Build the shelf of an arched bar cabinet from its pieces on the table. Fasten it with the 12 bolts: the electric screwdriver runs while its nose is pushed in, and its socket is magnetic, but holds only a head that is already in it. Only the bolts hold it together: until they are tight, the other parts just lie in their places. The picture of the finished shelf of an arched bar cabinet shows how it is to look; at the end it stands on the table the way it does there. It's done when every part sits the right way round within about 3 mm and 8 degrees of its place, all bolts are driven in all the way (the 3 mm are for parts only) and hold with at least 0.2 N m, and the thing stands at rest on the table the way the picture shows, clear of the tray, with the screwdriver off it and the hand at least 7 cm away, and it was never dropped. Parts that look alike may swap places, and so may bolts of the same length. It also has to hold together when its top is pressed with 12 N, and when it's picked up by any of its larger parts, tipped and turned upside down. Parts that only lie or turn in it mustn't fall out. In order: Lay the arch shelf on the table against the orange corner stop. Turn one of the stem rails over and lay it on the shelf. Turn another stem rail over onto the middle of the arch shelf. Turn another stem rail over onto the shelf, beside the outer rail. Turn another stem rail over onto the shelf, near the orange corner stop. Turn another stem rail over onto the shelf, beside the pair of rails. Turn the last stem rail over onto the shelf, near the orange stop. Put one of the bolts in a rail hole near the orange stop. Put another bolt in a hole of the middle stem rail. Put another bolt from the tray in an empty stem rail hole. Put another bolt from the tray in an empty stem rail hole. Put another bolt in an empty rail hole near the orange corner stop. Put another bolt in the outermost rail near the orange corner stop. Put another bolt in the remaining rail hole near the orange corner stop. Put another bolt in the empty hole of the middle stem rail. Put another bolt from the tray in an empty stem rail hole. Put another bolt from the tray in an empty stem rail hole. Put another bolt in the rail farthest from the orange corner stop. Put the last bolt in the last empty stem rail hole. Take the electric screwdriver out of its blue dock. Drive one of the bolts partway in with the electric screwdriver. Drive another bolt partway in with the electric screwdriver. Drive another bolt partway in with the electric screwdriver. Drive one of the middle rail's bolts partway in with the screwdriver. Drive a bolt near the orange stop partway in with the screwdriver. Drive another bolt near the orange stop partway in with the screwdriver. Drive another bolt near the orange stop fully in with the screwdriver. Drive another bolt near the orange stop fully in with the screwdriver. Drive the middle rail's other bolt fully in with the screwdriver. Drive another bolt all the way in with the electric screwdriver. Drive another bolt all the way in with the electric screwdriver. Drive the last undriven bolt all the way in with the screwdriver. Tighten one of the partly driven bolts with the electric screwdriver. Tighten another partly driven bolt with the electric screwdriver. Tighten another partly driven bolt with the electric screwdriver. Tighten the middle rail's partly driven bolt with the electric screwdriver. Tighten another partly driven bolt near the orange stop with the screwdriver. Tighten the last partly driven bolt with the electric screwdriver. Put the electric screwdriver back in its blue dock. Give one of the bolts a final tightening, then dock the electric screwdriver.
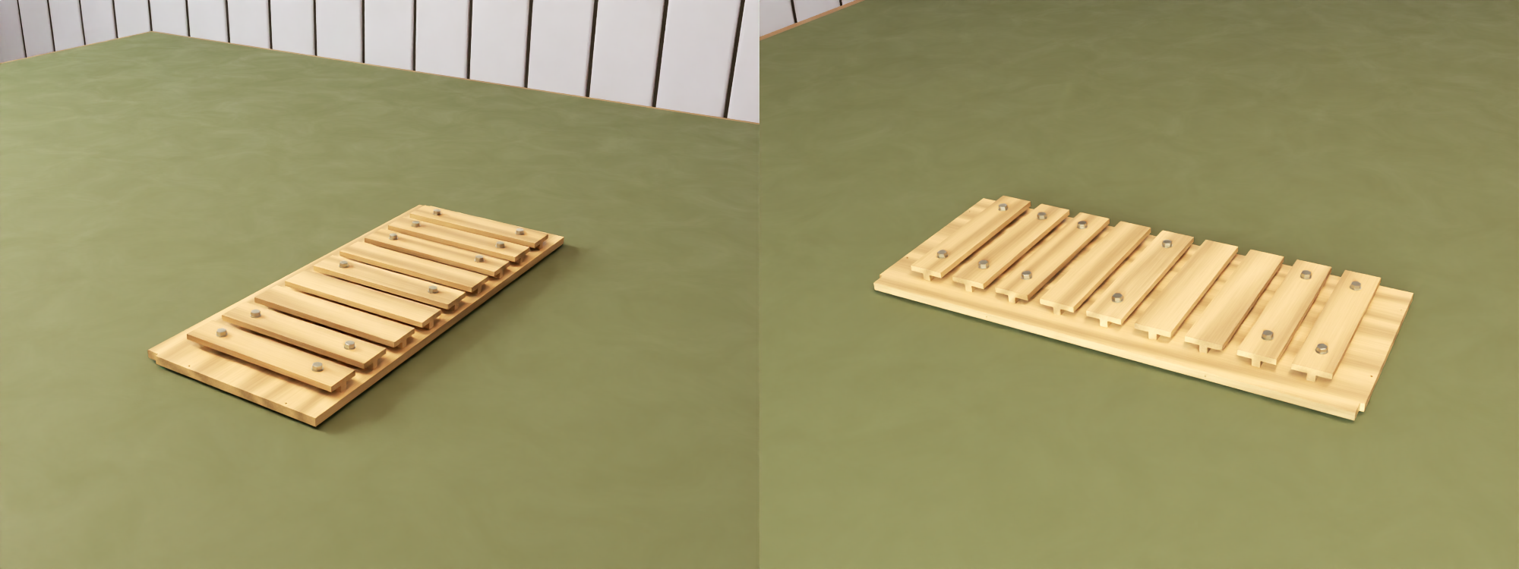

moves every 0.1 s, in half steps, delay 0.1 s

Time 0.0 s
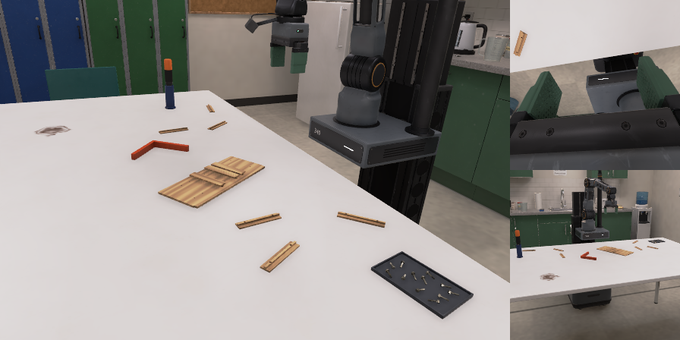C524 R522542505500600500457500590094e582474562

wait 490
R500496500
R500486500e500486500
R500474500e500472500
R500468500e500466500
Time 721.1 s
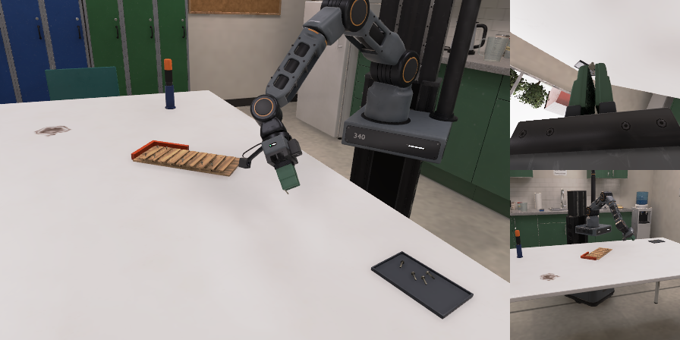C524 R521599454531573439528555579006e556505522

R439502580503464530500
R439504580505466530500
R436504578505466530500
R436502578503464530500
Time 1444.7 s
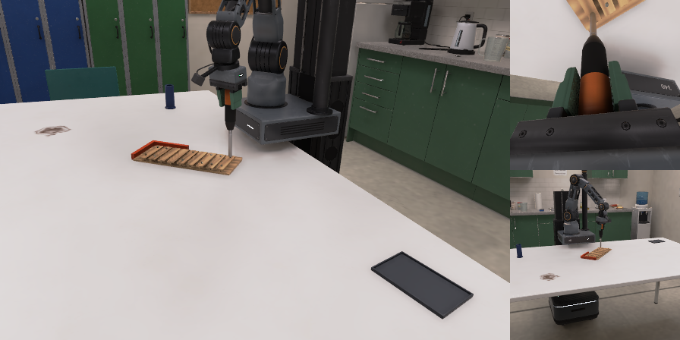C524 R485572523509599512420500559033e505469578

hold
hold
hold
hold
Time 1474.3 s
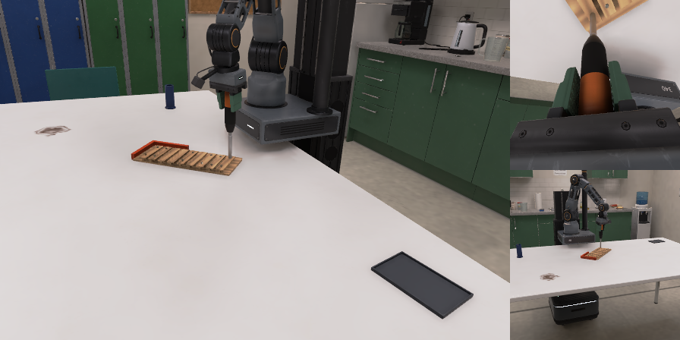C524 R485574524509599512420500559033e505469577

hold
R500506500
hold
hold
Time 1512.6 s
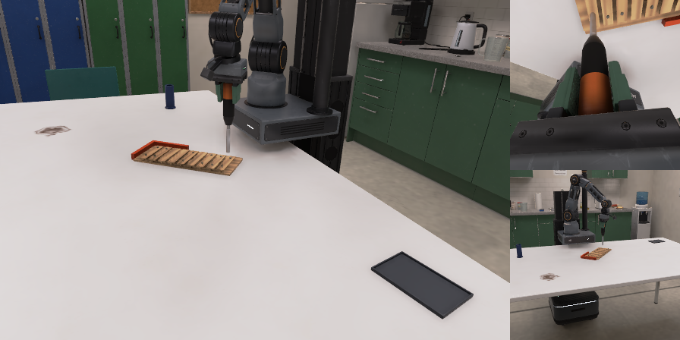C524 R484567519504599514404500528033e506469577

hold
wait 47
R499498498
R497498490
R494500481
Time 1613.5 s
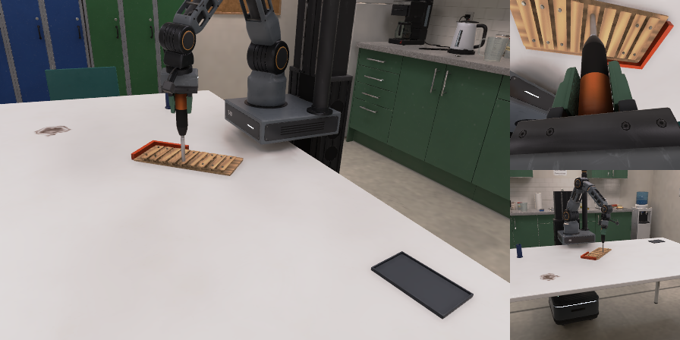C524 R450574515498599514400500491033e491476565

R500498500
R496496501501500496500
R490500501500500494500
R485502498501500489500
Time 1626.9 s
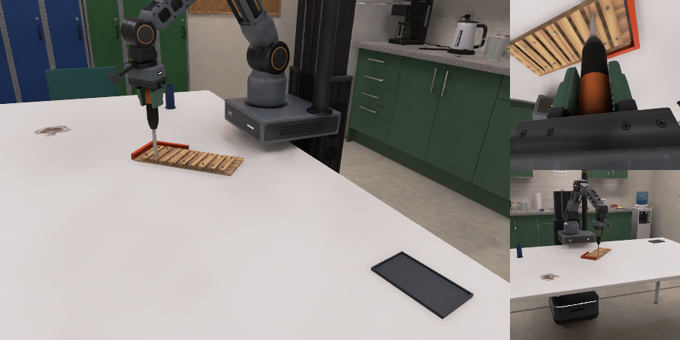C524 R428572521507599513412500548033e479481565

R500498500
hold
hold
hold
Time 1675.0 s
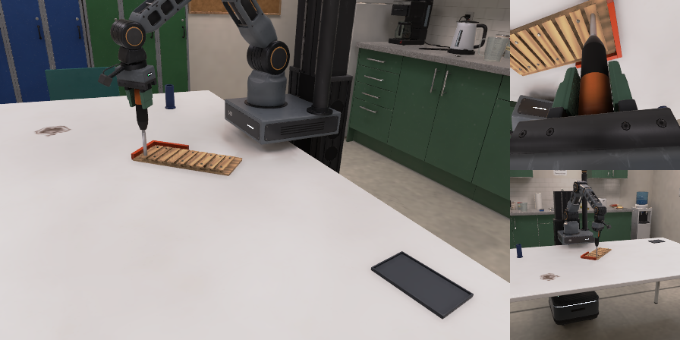C524 R420573524506599513408500539033e475484564

R487502506497500490500
R483502507496502489500
R480502510494502487500
R478504511493500485500
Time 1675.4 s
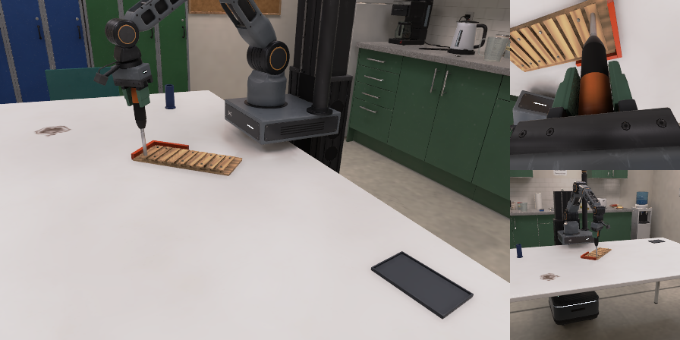C524 R417573525513599510409508539033e470486565

R476504511493500485500
R476504511495500485500
R476506511495500485500
R478506511493500485500
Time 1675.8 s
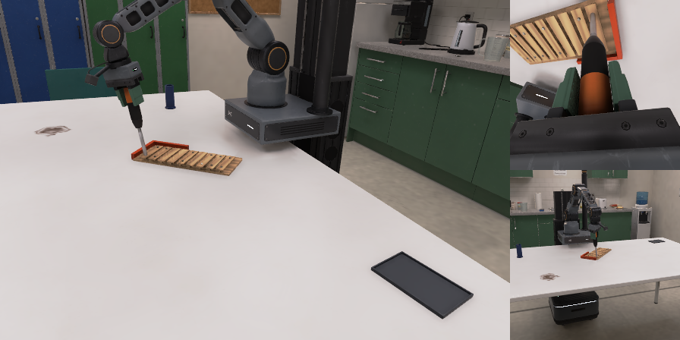C524 R412574527526596504410523538033e463492566

R478506511494500487500
R480506508496500487500
R480506508496500487500
R481506508495498489500
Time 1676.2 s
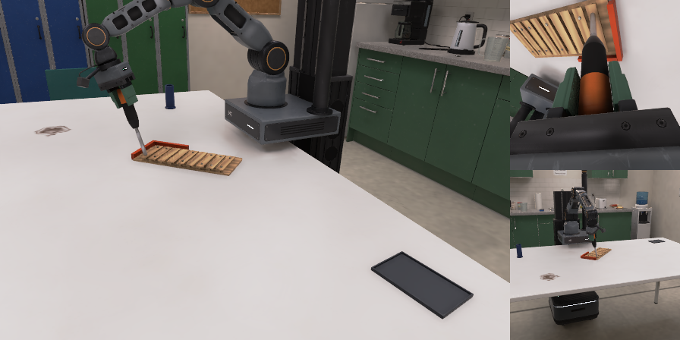C524 R407575529538593500414535537033e457498566

R485506507495500491500
R487504506498500492500
R489502505498500494500
R494498502499500496500
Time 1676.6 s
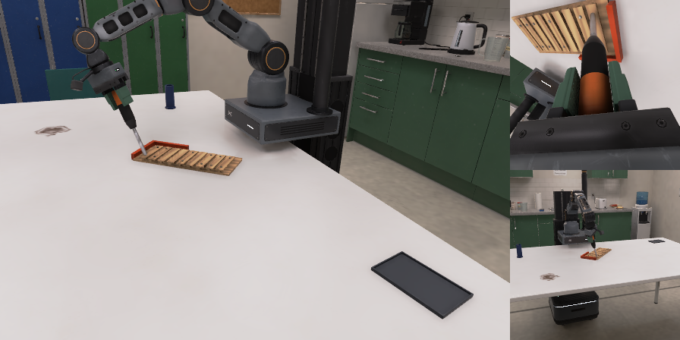C524 R404577530545589497417543535033e453503567

R496492501
R500488500
R501486502
R501486502499500498500
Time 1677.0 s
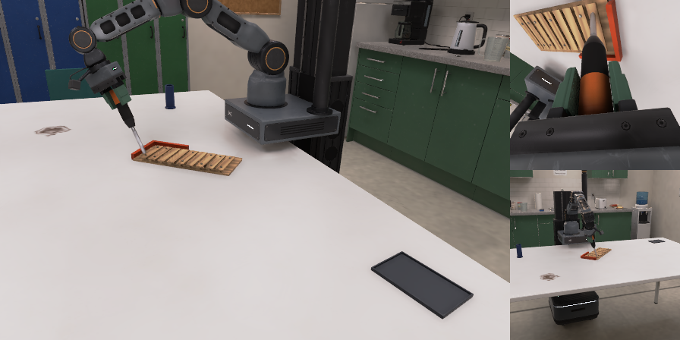C524 R404575531546589496417544535033e453503567

R500482500500500500500
R503474497501498504500
R512468492503496510500
R524470484505496517500
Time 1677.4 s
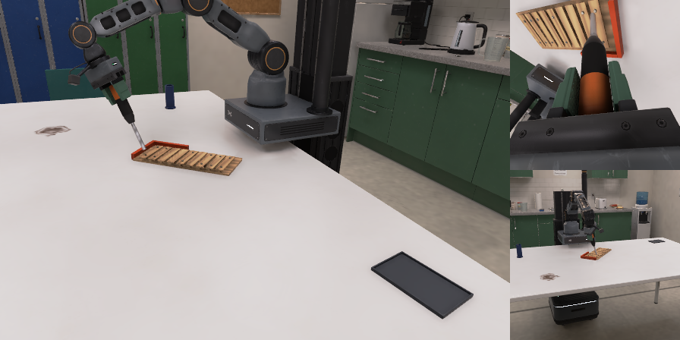C524 R404571530544590497416542535033e456499567

R535474479510494526500
R544478474512490534500
R546484473513490536500
R543490476512490534500
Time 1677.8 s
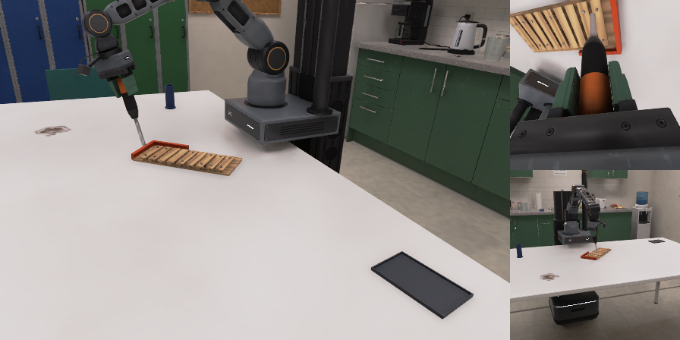C524 R412566525523597506407520532033e469487565

R536492481508492527500
R525494486505494517500
R515496493505498509500
R506498498501500504500
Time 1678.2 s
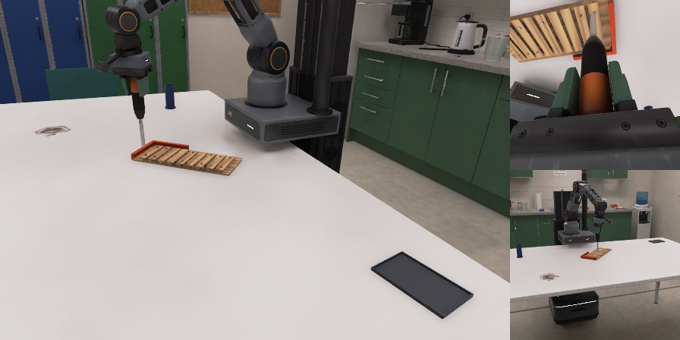C524 R419565522505599513404501528033e476482565

hold
R498498501500500500500
hold
hold
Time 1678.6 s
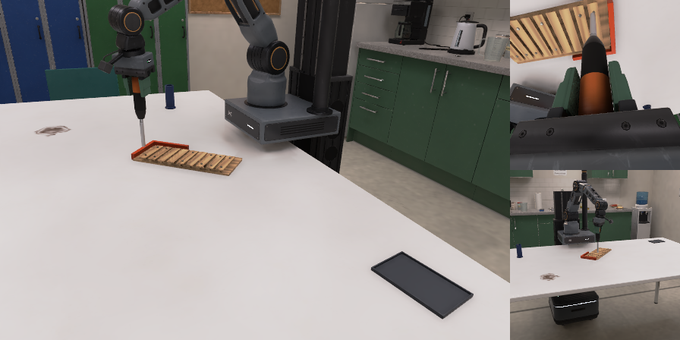C524 R419565522504599514404500528033e477482565

hold
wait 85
R501498504
R500496513
R498494528500502500500
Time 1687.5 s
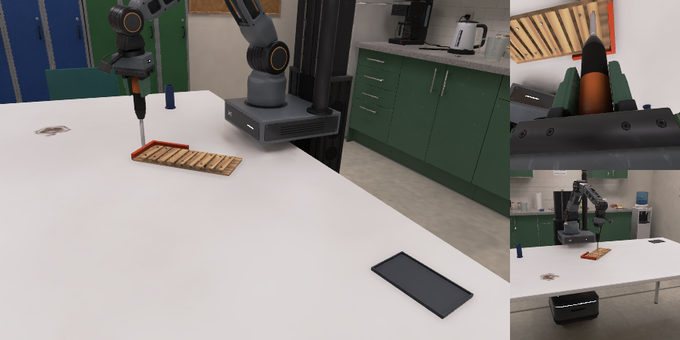C524 R419565523504599514404500528033e477482566

R495490552500506500500
R495488573500508500500
R494486590500508500500
R495484598502510499500
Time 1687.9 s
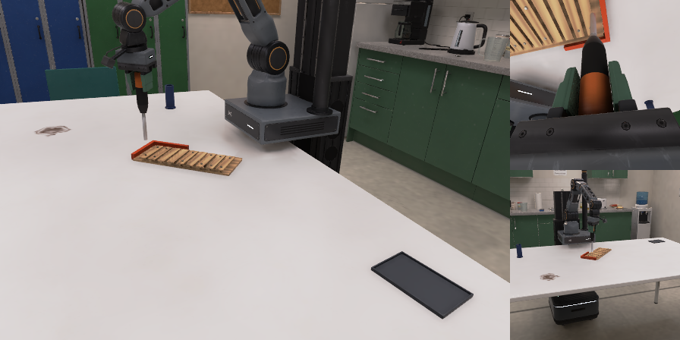C524 R418563537505599513406500533033e479477573

R493482600502510499500
R493482600500510500500
R493484600500510500500
R493484600502510499500
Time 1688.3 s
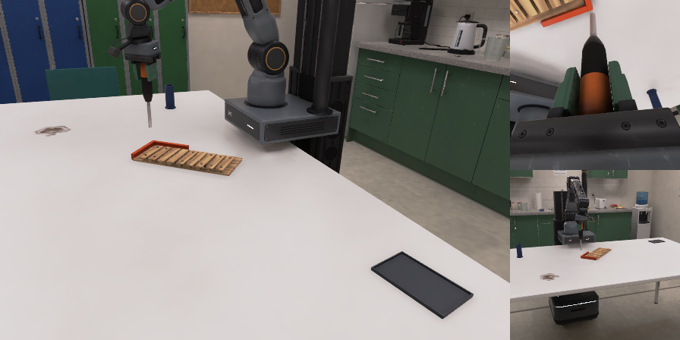C524 R417560559506599513408500540033e484473583

R491484601502510499500
R491484601502510501500
R493484600502508501500
R493484599500508500500
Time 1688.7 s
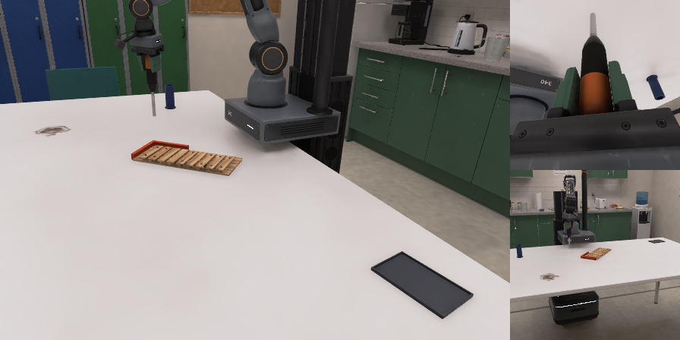C524 R415557581506599513411499547033e487471590

R491484601500510500500
R489484602502510499500
R491484601502510499500
R493484600500510500500
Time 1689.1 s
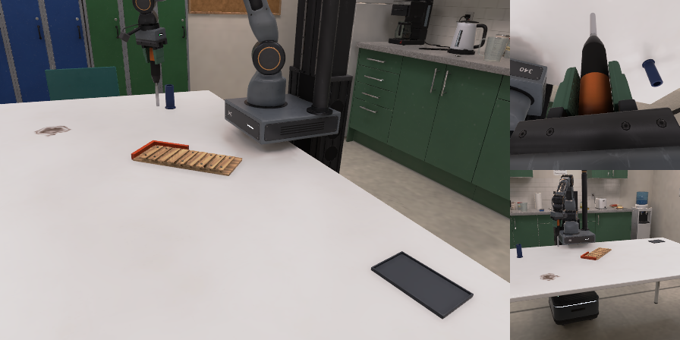C524 R413554603507599512415500553033e487471596

R493484600500510500500
R493484599502510499500
R493484599502510499500
R493484600502510499500
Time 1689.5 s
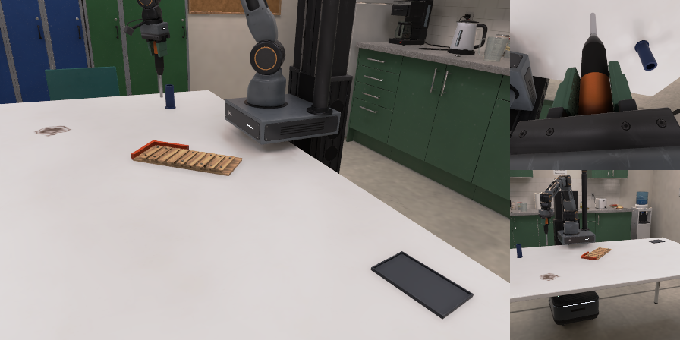C524 R412551625509599512420500559033e485472601

R494484602501510502500
R493484600501508502500
R491484601502508499500
R491484601502510499500
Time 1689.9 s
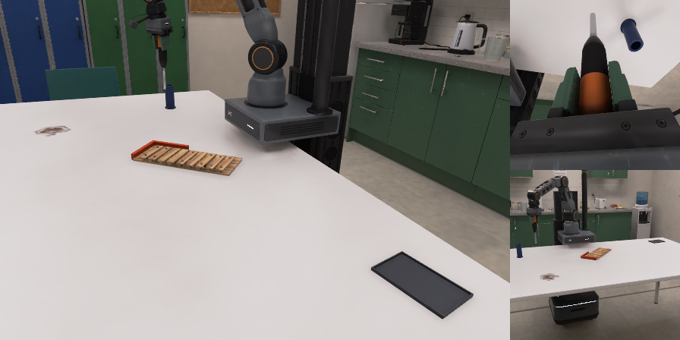C524 R410548647509599511424500565033e481475609

R491486601502510499500
R493490599500510500500
R494494588500508500500
R493496573502508499500
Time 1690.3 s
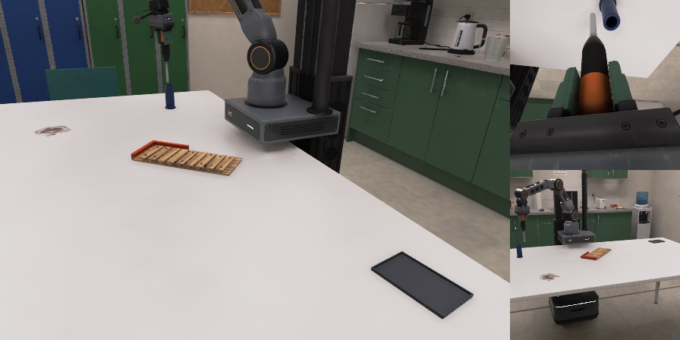C524 R409546668510599510429500570033e475481619

R496496549
R496496528501502502500
R499496511
R501498502
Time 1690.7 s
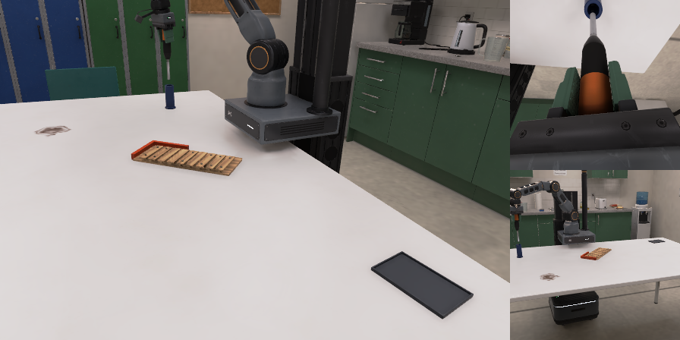C524 R408545675510599510431499572033e472483623

hold
hold
hold
hold
R500498500
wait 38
R500502500
R500506500
R500516500
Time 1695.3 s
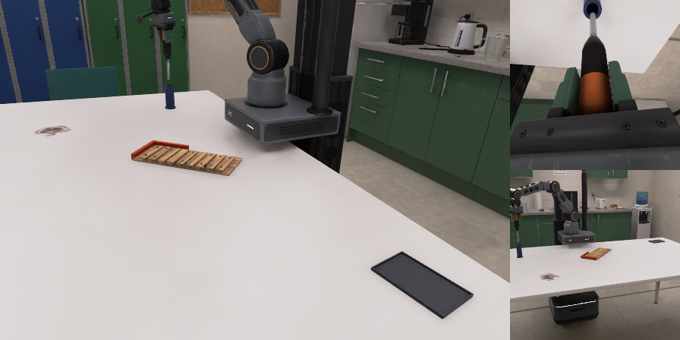C524 R408546675510599510430499572033e472484623

R502524501
R502534501
R500542500
R499550498
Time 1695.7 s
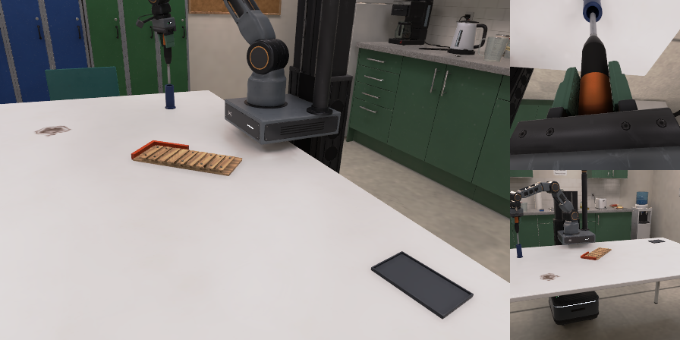C524 R408552676510599510431499572033e471485624

R500554500
R500556500
R500554500
R500548500
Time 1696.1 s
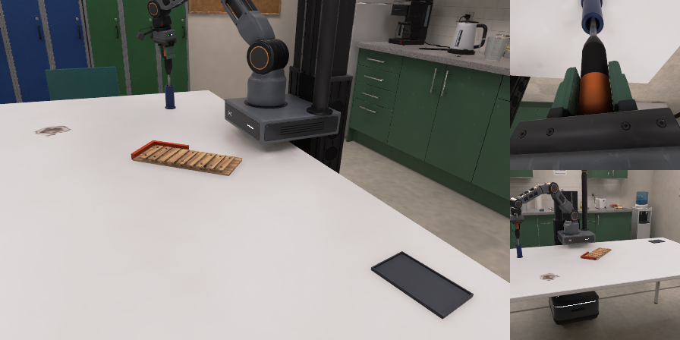C524 R408565676510599510431499572033e469487625

R500538500
R500526500
R499516498
hold
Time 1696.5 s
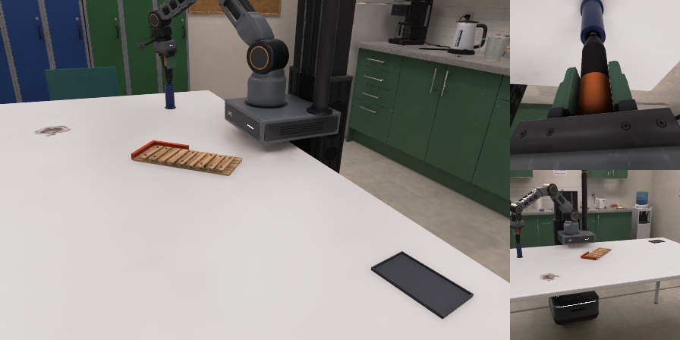C524 R408573676510599510431499572033e467489626

R500500500
hold
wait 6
R500500500
R500504500
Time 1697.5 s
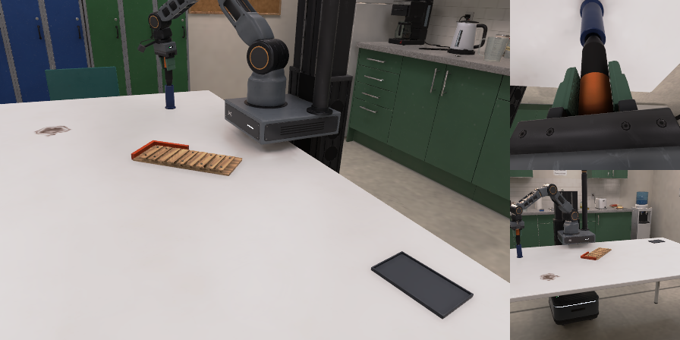C524 R408574676510599510431499572033e467489627

R502506499
R502504499
R500502500
R500504500
